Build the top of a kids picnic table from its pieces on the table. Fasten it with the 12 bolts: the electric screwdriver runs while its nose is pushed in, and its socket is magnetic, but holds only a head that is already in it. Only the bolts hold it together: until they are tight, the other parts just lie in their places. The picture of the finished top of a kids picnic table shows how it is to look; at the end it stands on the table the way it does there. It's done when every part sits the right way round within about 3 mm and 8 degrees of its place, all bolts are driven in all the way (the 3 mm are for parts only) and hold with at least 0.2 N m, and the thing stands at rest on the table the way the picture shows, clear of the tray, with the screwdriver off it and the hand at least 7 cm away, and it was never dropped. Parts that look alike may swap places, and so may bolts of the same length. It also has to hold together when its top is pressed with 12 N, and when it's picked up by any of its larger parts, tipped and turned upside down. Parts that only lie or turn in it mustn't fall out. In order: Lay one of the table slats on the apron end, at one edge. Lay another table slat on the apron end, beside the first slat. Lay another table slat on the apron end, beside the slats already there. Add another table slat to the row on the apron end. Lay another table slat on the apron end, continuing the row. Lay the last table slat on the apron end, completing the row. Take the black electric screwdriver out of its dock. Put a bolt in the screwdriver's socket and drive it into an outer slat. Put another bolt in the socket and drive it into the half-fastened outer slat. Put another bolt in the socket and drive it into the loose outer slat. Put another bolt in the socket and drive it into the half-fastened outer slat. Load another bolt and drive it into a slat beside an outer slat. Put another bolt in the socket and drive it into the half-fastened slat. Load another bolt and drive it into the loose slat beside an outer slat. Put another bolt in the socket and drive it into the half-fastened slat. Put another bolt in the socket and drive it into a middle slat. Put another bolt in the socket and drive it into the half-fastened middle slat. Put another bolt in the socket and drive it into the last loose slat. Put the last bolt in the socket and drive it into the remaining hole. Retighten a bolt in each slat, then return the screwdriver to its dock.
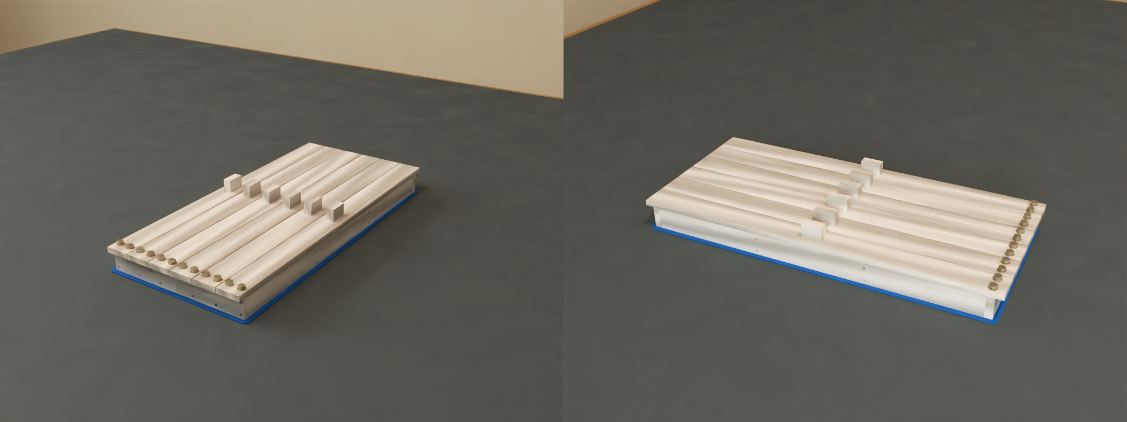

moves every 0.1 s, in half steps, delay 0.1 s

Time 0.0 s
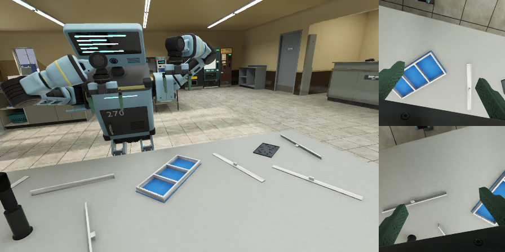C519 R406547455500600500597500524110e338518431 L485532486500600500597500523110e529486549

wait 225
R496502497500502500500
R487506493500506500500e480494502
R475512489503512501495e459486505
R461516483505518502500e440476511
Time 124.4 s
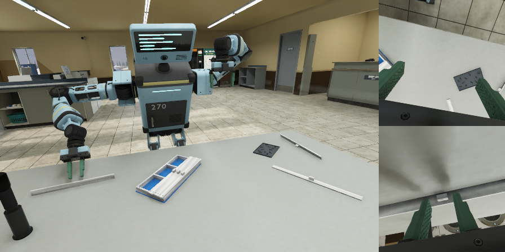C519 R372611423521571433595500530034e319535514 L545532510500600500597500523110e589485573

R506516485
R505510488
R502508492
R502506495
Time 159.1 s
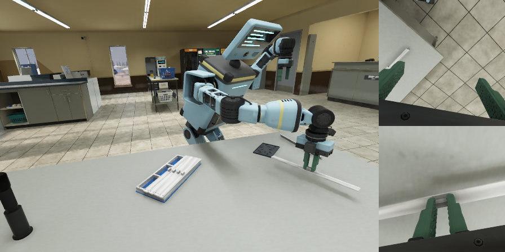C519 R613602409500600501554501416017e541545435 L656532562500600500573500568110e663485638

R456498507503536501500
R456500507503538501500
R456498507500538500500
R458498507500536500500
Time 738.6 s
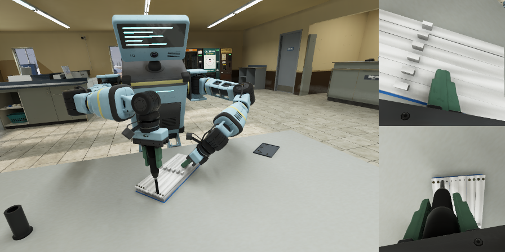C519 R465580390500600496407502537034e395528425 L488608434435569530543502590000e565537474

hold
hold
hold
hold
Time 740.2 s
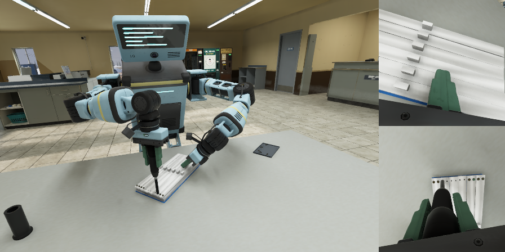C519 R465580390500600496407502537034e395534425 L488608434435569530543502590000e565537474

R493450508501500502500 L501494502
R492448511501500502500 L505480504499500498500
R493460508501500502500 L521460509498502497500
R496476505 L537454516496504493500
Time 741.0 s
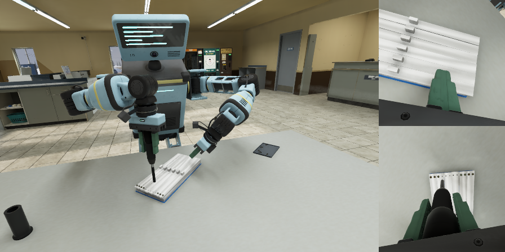C519 R463568392499600497407500537034e394527425 L500599439442577529547502588004e573527481

L596508540489510481500
L595506538490510483505
L597506537490510483500e535484558
L599508536489510481500
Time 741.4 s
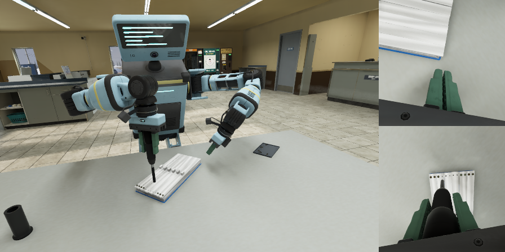C519 R463568392499600497407500537034e394528425 L521600448455585526553502585003e583523494

L598508535487510482500
L598508535488510484504e534512573
L596506536488510484500
L596504536487510482500
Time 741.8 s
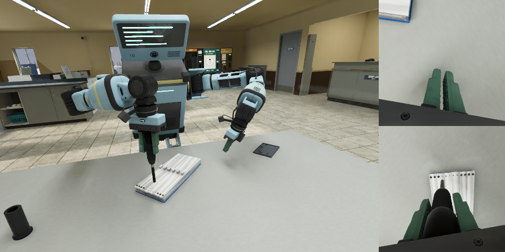C519 R463568392499600497407500537034e394528425 L543602456468592521559503580006e590522509

L595504534487510482500e521518578
L593506535488510484503
L594506537487510485500
L596502536487510485500e508512580
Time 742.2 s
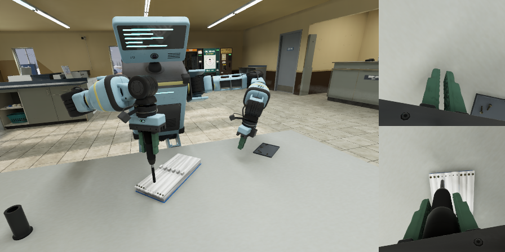C519 R463569392499600497407500537034e394529424 L563603463481597513565502576008e595526526

L596504536487510485500
L592508533487510485500
L578522529488508486500
L560528521491506492505
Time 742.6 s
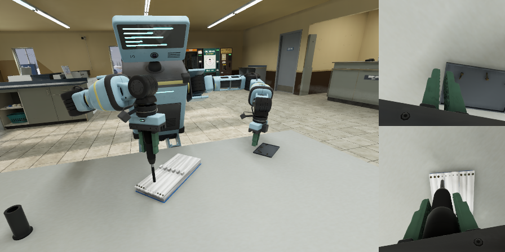C519 R463568392499600497407500537034e394528424 L584604471493600504571503570008e596530543

R500498500 L534530511494502494500
L514524504
L503514501501500497497
L500504500500500500500
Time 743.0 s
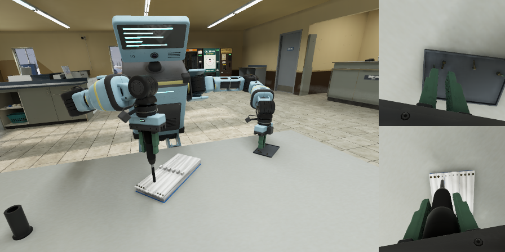C519 R463568392499600497407500537034e394528424 L592610474497600499573503568013e596532548

hold
L500500500500500500500
hold
hold
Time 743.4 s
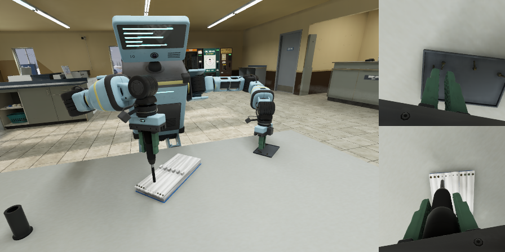C519 R463568392499600497407500537034e394528424 L592610474498600499573502568010e596532548

hold
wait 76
L497502502495500498500
L495506503489502497500
L495512507485502497500e495504532
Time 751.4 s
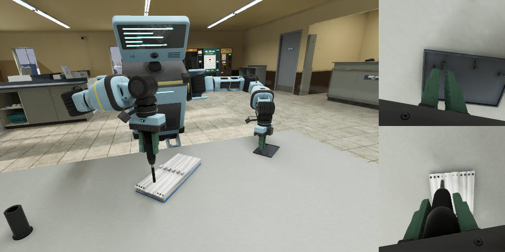C519 R463568392499600497407500537034e394528424 L592611474498600498573503568010e596532549

L495516507482502496500
L496514505487502498500
L497510502493502499500
L499506498
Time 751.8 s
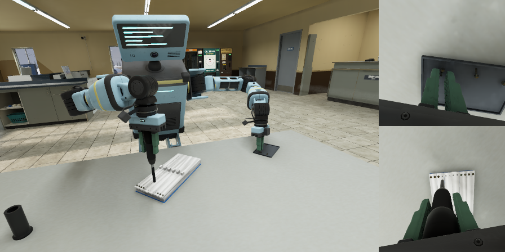C519 R463569392499600497407500537034e394528425 L591614475500599487574508566010e594534555

L500506500
L500506500
hold
L500502500
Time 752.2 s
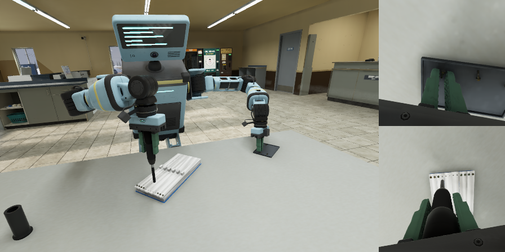C519 R463568392499600497407500537034e394528425 L591615475500599486575509566010e594534555

L501502502500500500497
hold
hold
hold
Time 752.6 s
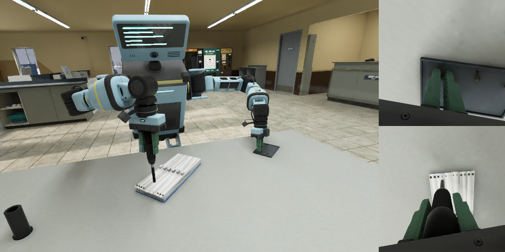C519 R463568392499600497407500537034e394528425 L591615475500599486575509566007e594534555

hold
L501500502500500500497
L505500504
L507500508
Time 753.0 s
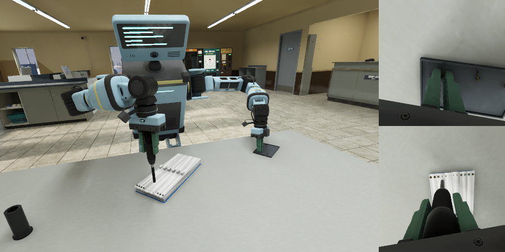C519 R463568392499600497407500537034e394528425 L591615475500599486575509566006e594534555

L508500507500500500504
L506500506
hold
L500500500503500501500
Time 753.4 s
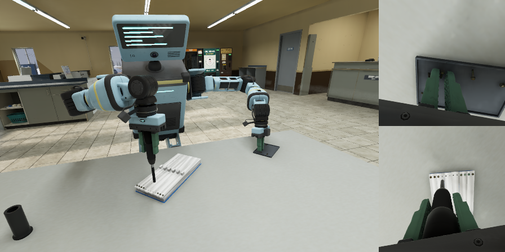C519 R463568392499600497407500537034e394528425 L592615476500599486575509566010e594534557

L501498497505498502500
L504496495511498503500
L504494495515500503500
L504494495515500503500
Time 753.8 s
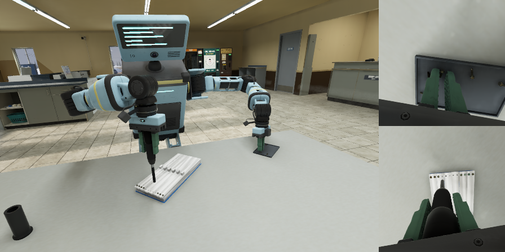C519 R463568392499600497407500537034e394528425 L593615476499599490574507567010e595533554

L503494496513500502500
L502496499507500501500
hold
L500500500
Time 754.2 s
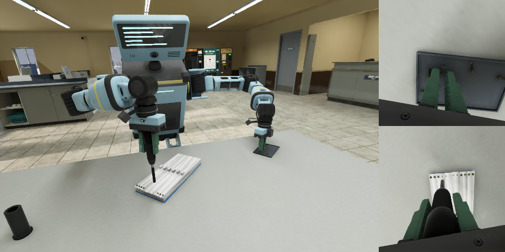C519 R463568392499600497407500537034e394528425 L593614475498600499574502567010e596532548

hold
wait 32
L500500500500498500500
L500500500500492500500
L500502500500484500503
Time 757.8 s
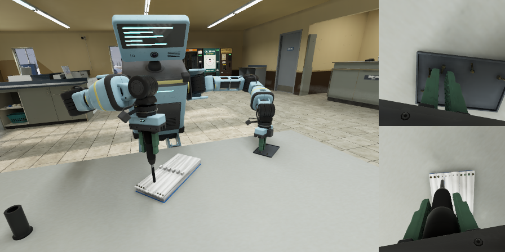C519 R463568392499600497407500537034e394528425 L593614475498600499573502568010e596532548

L500502500500476500500
L500502500500476500500
L500504500500482500496
L500506500
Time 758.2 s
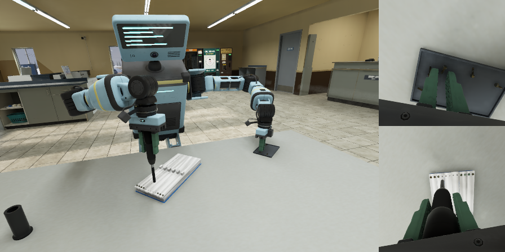C519 R463568392499600497407500537034e394528425 L593614475498600499561502579013e596532548

L500508500
L500506500
L500506500
hold
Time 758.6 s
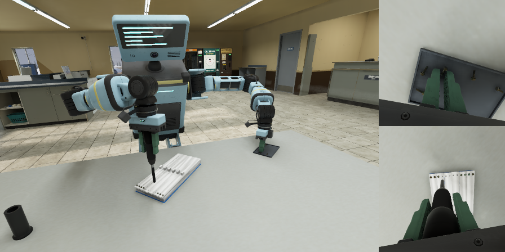C519 R463568392499600497407500537034e394528425 L593615475498600499560502580008e596532548

L500504500500498500500
L500504500500498500492
hold
hold
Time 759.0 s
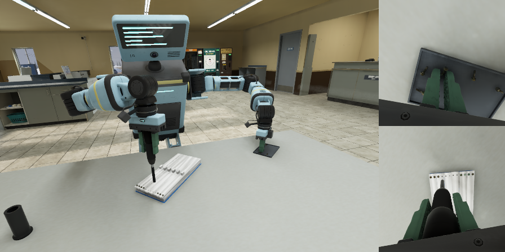C519 R463568392499600497407500537034e394528425 L594616475499600499559502581003e596532547

L497504499
hold
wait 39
L498500501
L497490499
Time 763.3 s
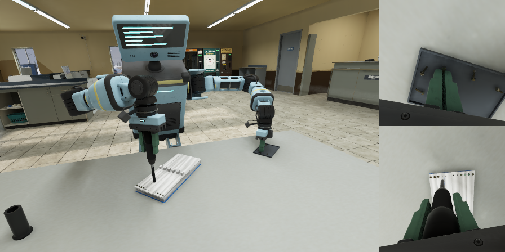C519 R463568392499600497407500537034e394528425 L594616475498600499559502581002e596532547

L496476497501500502500
L484454493502500503500
L467444486504498507500
L440456472510496513500
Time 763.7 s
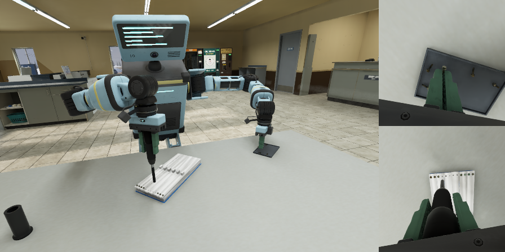C519 R463568392499600497407500537034e394528425 L591609474496600499559503581002e596532548

L417476459514494517500
L406488455515494519500
L402492452515494522500
L400494453515494526500e492486413
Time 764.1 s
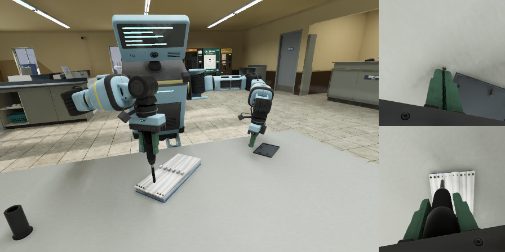C519 R463568392499600497407500537034e394528425 L573603465484598509555501583002e596529536

L398492454516494528500
L401490455516494528500
L400492453517494530500
L402492452518496531500
